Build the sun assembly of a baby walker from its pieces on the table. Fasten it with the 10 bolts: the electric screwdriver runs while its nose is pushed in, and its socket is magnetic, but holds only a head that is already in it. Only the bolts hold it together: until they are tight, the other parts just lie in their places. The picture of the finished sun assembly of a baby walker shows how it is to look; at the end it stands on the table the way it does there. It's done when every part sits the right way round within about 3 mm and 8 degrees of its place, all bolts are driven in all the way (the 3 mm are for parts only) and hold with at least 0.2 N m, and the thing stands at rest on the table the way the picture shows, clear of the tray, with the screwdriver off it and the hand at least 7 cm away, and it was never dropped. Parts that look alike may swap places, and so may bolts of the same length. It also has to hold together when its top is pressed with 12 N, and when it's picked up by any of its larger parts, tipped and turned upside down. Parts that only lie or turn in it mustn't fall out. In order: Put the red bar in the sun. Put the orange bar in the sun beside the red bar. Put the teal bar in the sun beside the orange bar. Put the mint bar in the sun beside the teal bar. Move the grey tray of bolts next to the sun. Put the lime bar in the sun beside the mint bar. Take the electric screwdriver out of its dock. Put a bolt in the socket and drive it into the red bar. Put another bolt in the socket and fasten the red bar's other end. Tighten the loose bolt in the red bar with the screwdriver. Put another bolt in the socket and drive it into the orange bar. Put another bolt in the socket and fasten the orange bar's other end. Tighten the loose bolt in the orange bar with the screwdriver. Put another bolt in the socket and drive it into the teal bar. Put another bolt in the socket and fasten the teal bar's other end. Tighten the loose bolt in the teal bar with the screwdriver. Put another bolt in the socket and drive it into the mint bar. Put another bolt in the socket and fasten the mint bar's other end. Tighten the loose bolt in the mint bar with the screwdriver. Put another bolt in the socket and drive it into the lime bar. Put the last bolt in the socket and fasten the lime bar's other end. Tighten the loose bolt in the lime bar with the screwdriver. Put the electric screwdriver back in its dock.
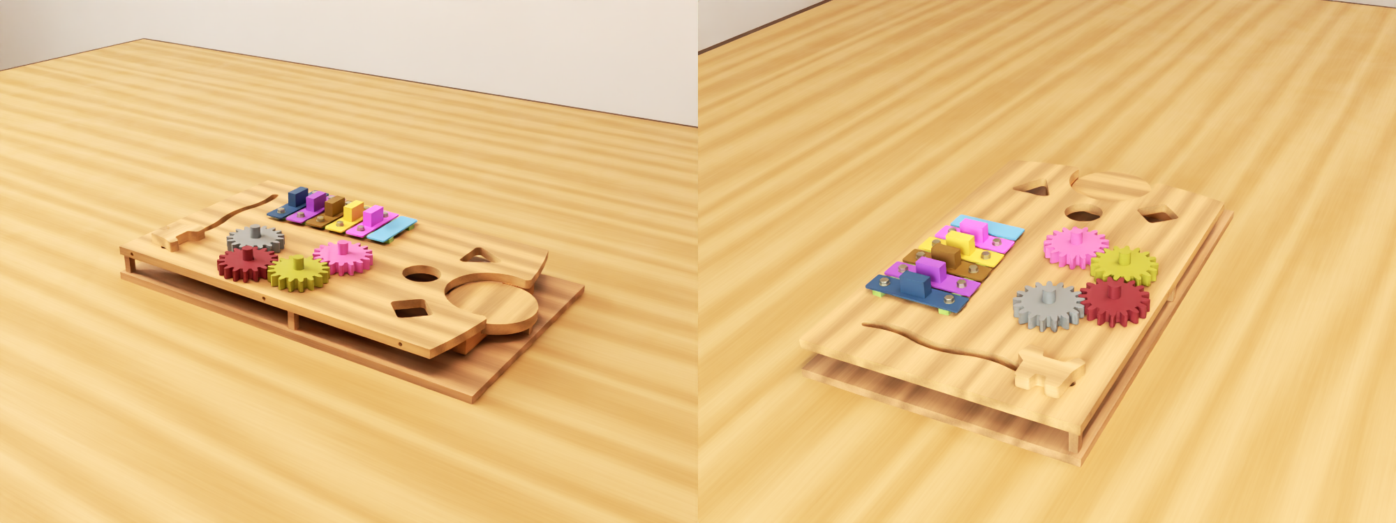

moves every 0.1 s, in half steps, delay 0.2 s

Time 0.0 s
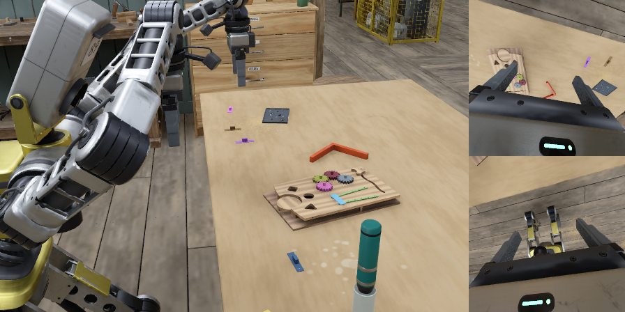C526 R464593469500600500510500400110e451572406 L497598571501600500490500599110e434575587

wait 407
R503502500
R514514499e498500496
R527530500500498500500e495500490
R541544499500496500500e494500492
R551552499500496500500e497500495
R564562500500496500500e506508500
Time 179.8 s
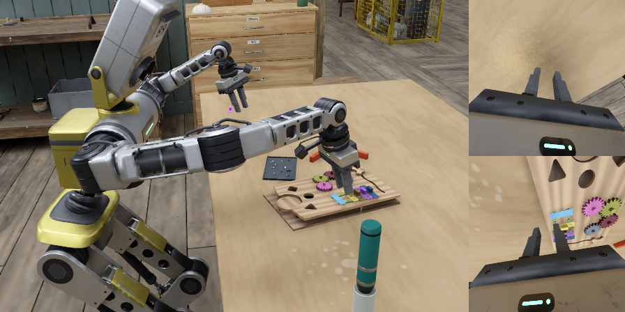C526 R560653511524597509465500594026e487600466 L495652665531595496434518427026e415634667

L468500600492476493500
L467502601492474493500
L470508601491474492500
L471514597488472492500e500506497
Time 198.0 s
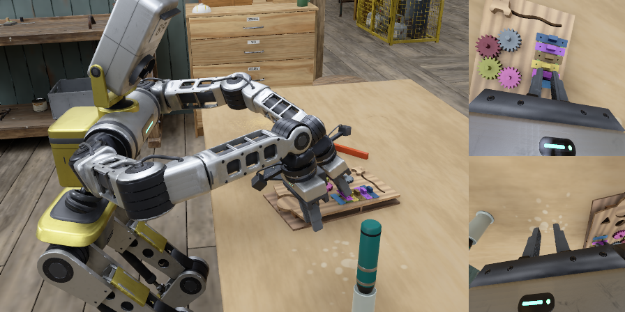C526 R533645463524597508465500594026e457600424 L563662522548586517535500406017e496607572

L499506502
L500504500
L500504500
hold
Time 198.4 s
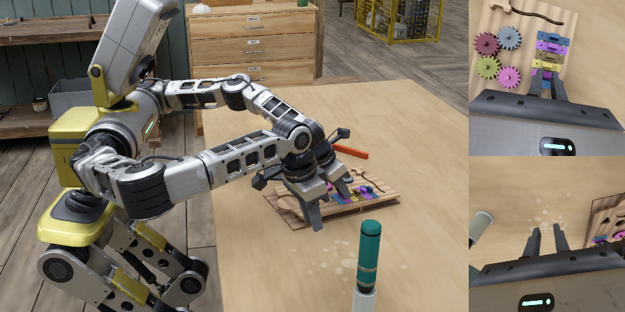C526 R533645463524597508465500594026e457600424 L563663522548586518535500406017e496608572

hold
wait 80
R501500498499498502530 L502502501502500501514
R504498493492492501500 L502502501502500501509
R506496484483484501500
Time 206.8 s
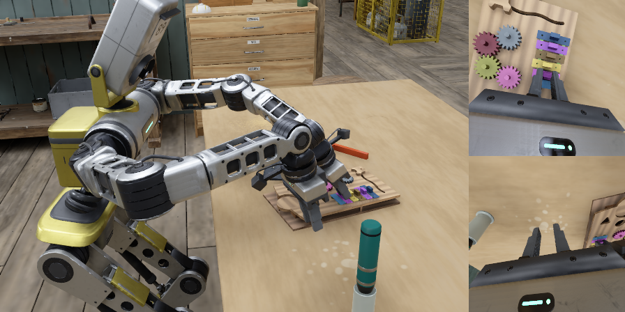C526 R533645463523597508465501594037e457600425 L562663522547586518535500406017e496608572

R507490480480480501500 L500500500
R508490478480478501500
R508490478479480503500
R508488478480480504500e511482515 L498496499
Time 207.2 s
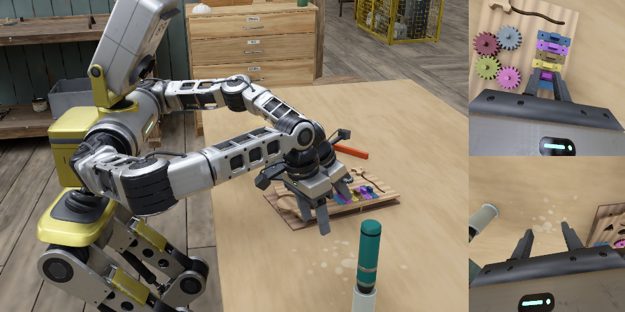C526 R534644459522598500454511588056e459598427 L563663522547586518535501406026e496608572

R511486478480480504500 L491484498
R511486478480480504500 L484472497500504500500
R511486478479480506500 L480472498505514507500
R511486478481480507500 L479478503508522512500
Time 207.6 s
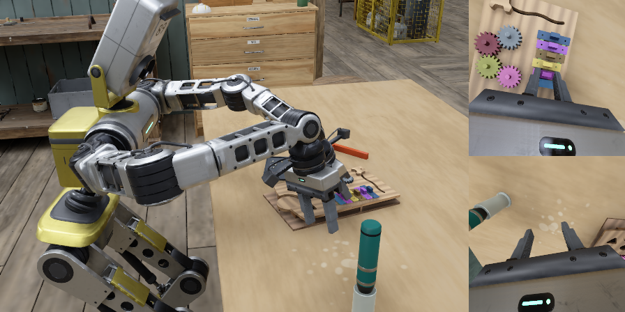C526 R537641454520597487439523575056e461595430 L561660521548586518534501406026e496606573

R513486476481480507500 L478484510510528516500
R511484475481480507500 L476484519510530516500
R513484476481480507500 L472488529510530516500
R514484475482480508500 L468490536510530516500
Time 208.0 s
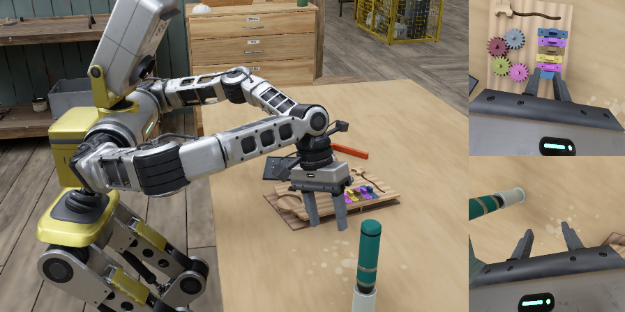C526 R539638449518595476428529563056e464593433 L556656523542589515517509402026e497602578

R515486476481482510500 L466492542507530517500e504478556
R513486476481482510500 L462496546507530517484
R513488476481480510500 L459500549508532515500
R511488475482482511500 L457502552507532514500
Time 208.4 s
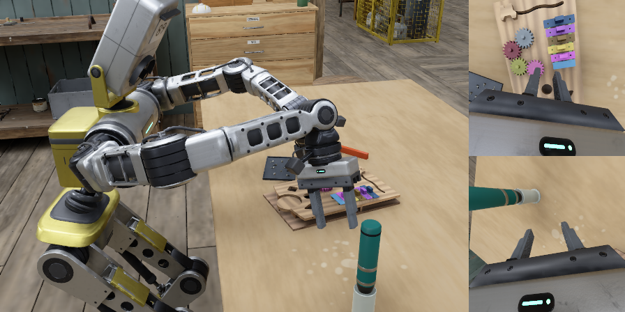C526 R542635444516592465417532547056e467591437 L549654531535593512492516402026e498598591

R510490477481482513500 L458502557505530515500
R508490478481482513500 L460504561505530515500
R510490477481482513500 L461506559505532515500
R510490477482482514500 L461510556504532514500
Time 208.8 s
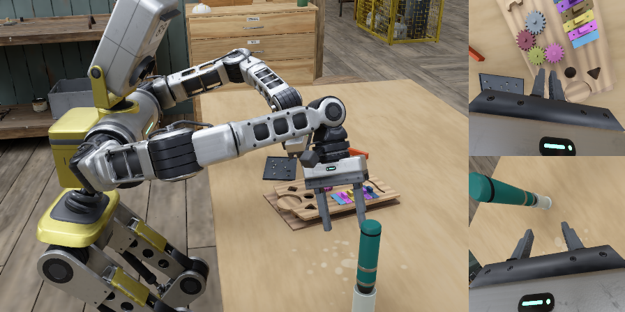C526 R545632438513588453408529528056e470590440 L539655545526596509464518409010e497596607

R510492477482484514500 L464512556504532514500
R507494477482484514500 L464514556502534515500
R506496478483484517500 L464514551501534514500
R506498478483484517500 L463514545501532514500
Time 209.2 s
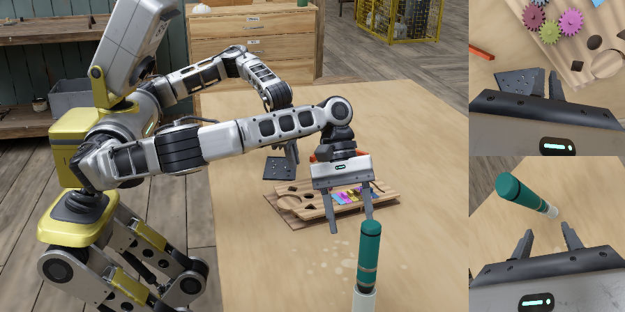C526 R547630434511583445403522514056e472590443 L531657556519598506443516419010e493598621

R504500480483484517500 L466516542501532514500
R505502483483484517500 L473518540499532513500
R503506481484486518500 L477520536498532511500
R503508481486488517500 L481522528498534511500
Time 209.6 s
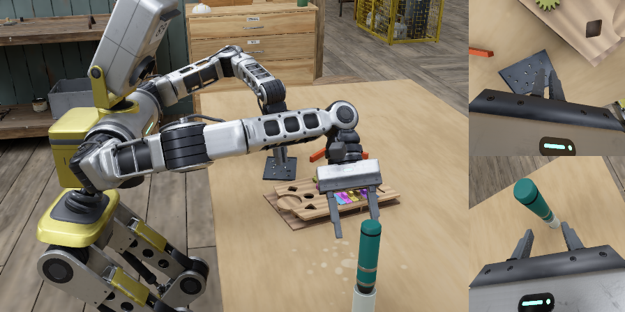C526 R548630428508575434400508498056e474590446 L523661567509600502421509439010e489602632

R502510483491492511500 L487524518498534511500
R501512487 L491524511499530510500
R501512490 L496520505500518506500
R501508493 L499516502
